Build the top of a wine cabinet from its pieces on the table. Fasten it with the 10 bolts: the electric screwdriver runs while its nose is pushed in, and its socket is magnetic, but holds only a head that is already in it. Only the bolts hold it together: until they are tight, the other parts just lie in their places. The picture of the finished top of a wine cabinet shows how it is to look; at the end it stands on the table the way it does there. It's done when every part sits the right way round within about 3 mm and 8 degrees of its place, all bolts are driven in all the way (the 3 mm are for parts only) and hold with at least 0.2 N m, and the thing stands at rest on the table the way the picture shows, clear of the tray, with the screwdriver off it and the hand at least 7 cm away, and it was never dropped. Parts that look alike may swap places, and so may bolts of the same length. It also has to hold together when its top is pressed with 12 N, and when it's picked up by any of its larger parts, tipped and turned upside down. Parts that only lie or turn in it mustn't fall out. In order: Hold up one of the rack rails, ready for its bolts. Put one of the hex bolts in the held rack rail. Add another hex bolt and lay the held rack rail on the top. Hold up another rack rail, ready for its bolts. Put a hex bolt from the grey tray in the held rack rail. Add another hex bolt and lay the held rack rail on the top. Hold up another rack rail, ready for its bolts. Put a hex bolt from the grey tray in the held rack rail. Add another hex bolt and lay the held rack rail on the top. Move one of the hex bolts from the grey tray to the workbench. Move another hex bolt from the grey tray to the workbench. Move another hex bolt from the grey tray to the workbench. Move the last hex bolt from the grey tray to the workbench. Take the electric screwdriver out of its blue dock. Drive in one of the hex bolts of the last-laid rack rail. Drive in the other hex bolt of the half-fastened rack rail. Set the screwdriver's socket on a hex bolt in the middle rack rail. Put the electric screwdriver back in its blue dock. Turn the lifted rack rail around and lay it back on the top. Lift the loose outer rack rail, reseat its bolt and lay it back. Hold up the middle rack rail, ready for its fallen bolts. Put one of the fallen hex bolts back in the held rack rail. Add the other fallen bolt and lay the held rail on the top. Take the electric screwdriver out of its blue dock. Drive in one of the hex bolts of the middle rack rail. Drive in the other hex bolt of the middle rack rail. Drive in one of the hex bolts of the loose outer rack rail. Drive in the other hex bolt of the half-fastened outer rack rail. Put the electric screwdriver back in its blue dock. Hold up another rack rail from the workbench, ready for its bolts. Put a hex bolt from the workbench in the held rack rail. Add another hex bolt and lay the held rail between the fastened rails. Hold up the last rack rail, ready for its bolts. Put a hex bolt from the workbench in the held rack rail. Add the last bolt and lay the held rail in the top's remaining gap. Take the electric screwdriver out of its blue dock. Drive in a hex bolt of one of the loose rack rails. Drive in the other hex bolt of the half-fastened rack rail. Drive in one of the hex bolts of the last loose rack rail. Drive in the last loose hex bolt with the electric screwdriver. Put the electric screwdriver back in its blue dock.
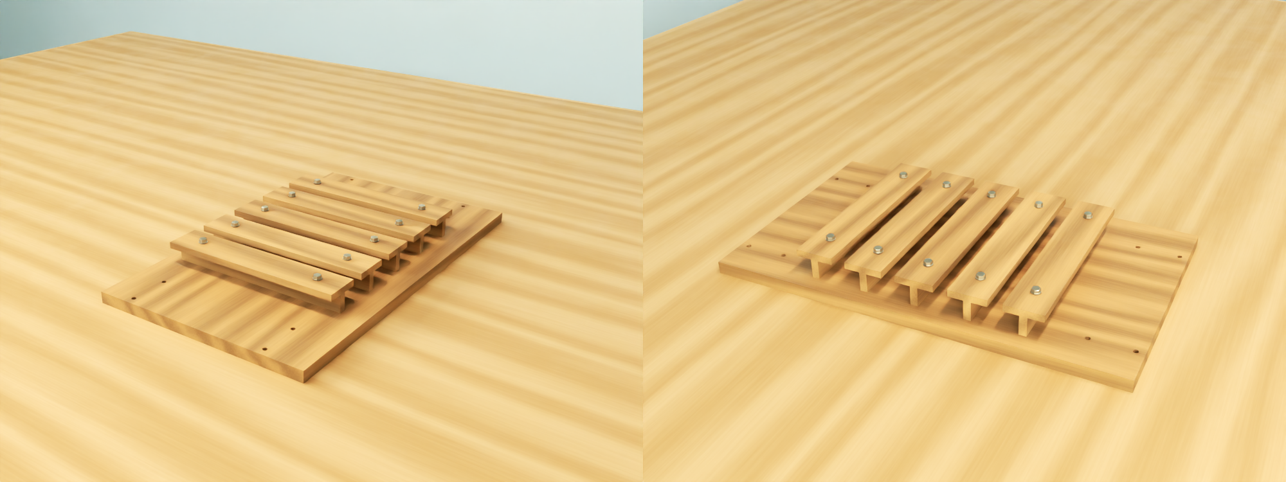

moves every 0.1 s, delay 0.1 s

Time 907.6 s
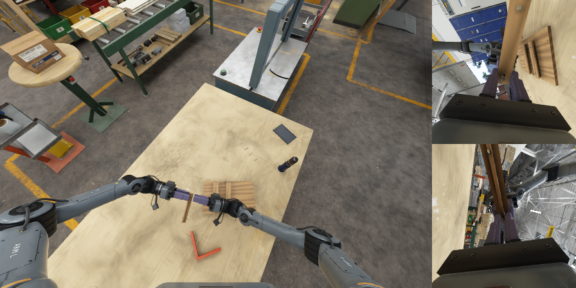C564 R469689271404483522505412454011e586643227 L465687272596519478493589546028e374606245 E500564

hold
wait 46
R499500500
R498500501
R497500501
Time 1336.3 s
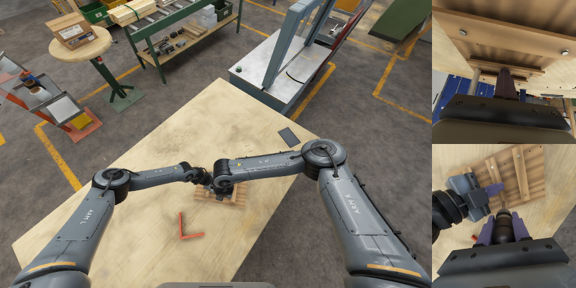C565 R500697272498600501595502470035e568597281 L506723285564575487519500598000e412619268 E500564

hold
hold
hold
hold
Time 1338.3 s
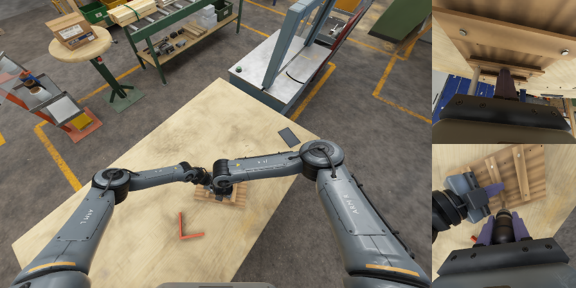C565 R500698272498600501595502470035e567597281 L506724285564575487519500598000e411619268 E500564

R500504499
R500505500
hold
R500505499
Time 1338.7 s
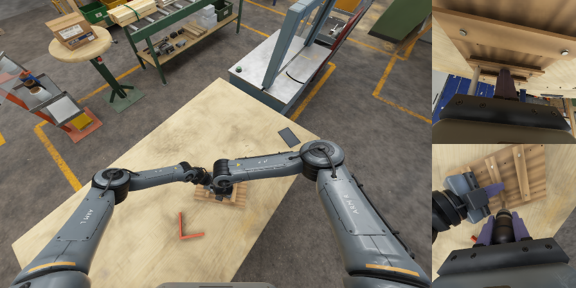C564 R500698272498600500595502470035e567598281 L506724285564575487519500598000e412619268 E500564

R500505499 L498507499
hold
hold
hold
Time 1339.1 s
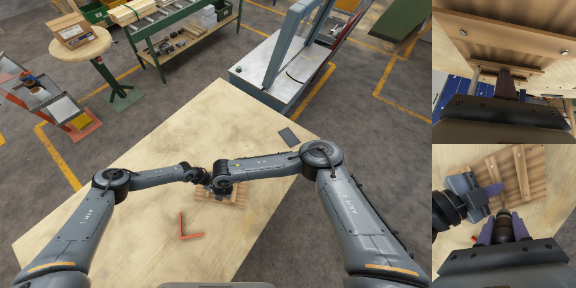C565 R500698272498600501595502470035e567598281 L506724285564575487519500598000e412619268 E500564

hold
R500505499
hold
hold
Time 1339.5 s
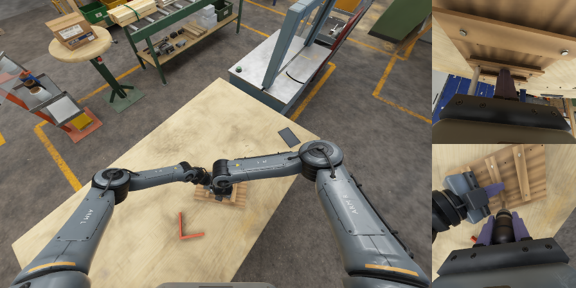C565 R500699272498600501595502470035e567598281 L506723285564575487519500598000e412619268 E500564

hold
hold
R500505499
hold
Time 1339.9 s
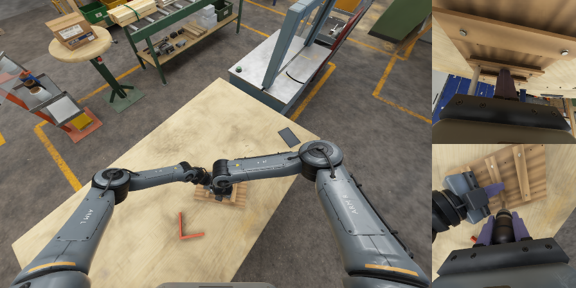C565 R500699272498600501595502470035e567598281 L506723285564575487519500598000e412619268 E500564

hold
hold
hold
hold
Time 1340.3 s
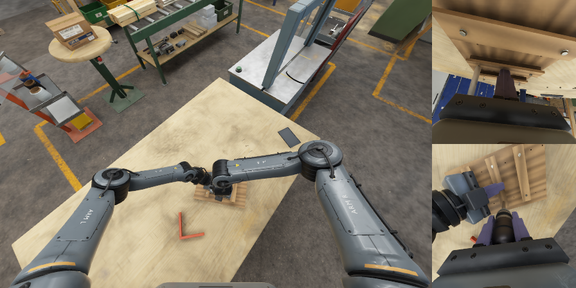C565 R500699272498600501595502470035e567598281 L506723285564575487519500598000e412619268 E500564

R501505499
hold
hold
hold
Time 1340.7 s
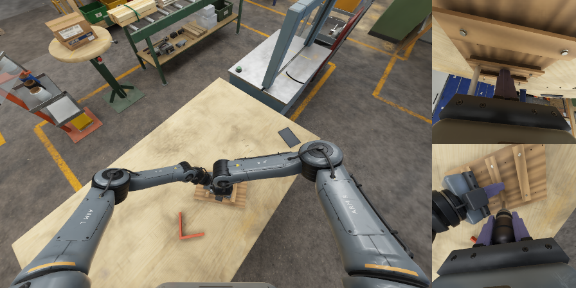C565 R500699272498600501595502470035e567598281 L506724285564575487519500598000e412619268 E500564

hold
R500505499
hold
hold
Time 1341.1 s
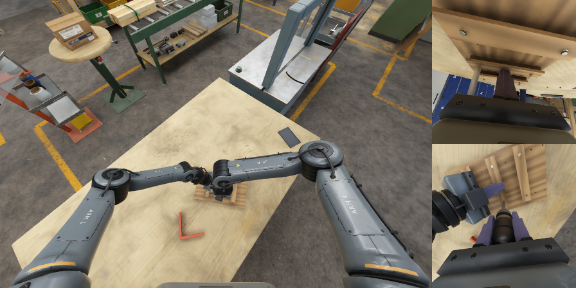C565 R500699272498600501595502470035e567598281 L506723285564575487519500598000e412619268 E500564

hold
hold
R500505499
hold
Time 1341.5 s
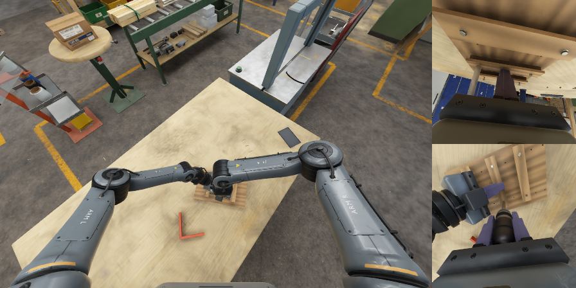C565 R500699272498600501595502470035e567598281 L506723285564575487519500598000e412619268 E500564

hold
R500505499
hold
hold
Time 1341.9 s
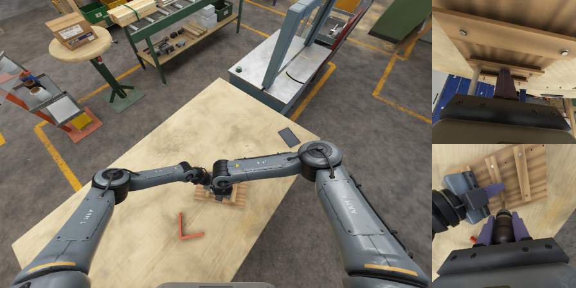C564 R500699272498600501595502470035e567598281 L506724285564575487519500598000e412619268 E500564

hold
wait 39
R501504499
R501502499
R501499499
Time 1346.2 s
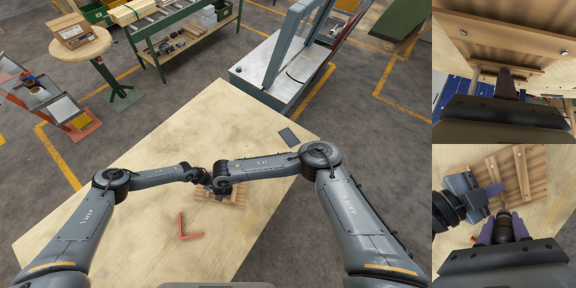C564 R500699272498600501595502470035e567598281 L506723285564575487519500598000e412619268 E500564

R501495499
R502491500
R504487501
R512488505 L498506499
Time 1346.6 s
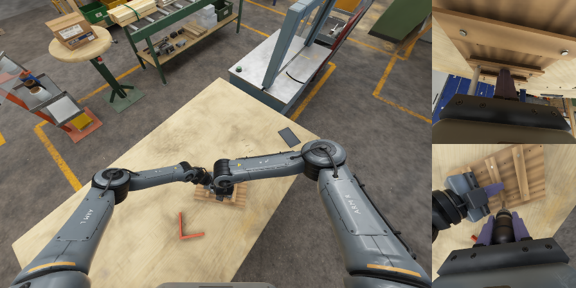C565 R501695272498600501595502470035e569596282 L506723285564575487519500598000e412619268 E500564

R522491508 L499504499
R527495512 L500500499
R528499514 L501496500
R525500516 L501492501
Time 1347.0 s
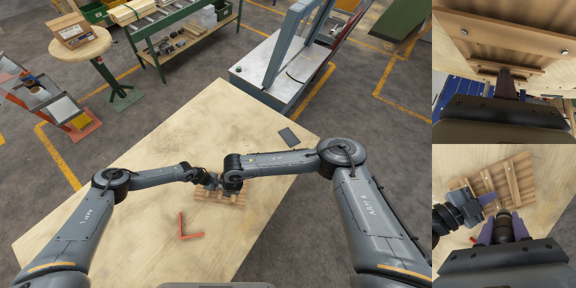C565 R512693276498600501595502470035e580593280 L506723284564576487519500598000e411618268 E500564

R522500518 L501490501
R519500519 L500493501
R519500519 L500497501
R517500520
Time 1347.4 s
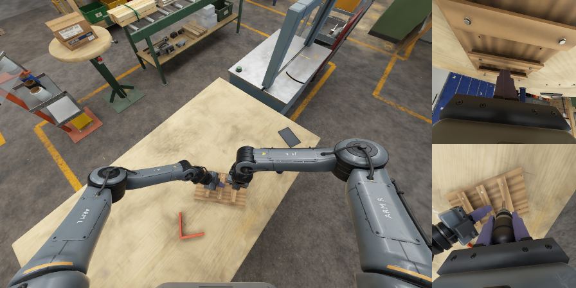C565 R521693285498600501595502470035e588590278 L506720285564576488519500598000e410617269 E500564

R513500521
R506500520
R502501519e495496503
R500503513 L502500497
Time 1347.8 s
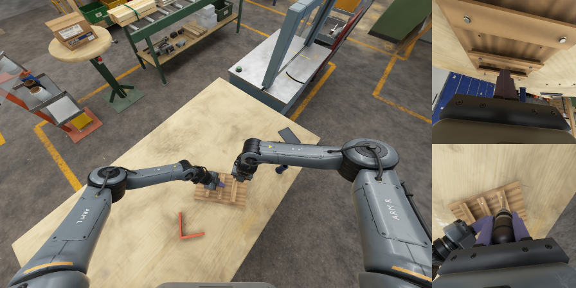C565 R524694293498600501595502470035e588589278 L507720285564576488519500598000e410617269 E500564

R500503506 L506499494
L512498488
R500500500 L518497483
R500500500 L521497480
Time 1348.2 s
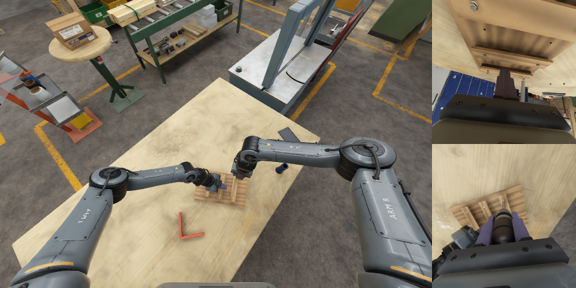C565 R524695295498600501595502470035e588589278 L511719280564576488519500598000e411618268 E500564

L522497478
L522497477
L520498480
L515500485e510504500
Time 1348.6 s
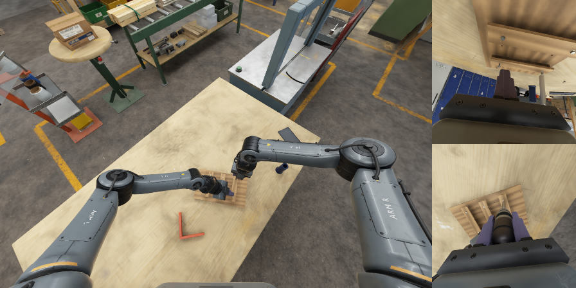C565 R524695295498600501595502470035e588589278 L521717270564576488519500598000e415621267 E500564

L509504491
L504505497
L501505499
L500505500
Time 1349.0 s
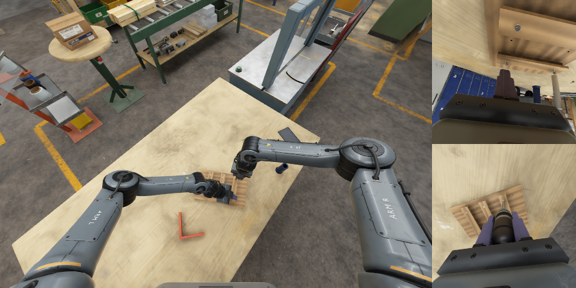C565 R524695295498600501595502470035e588589278 L523719268564576488519500598000e418623267 E500564

L500505500
hold
L500502500
hold
